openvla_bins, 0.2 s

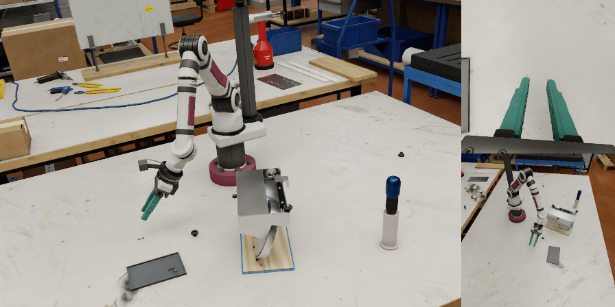R -251 173 1354, -51 76 40, -13 -52 84, 26. Camera 818, -10 -89 -45

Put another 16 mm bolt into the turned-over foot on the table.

133 136 127 117 120 148 83
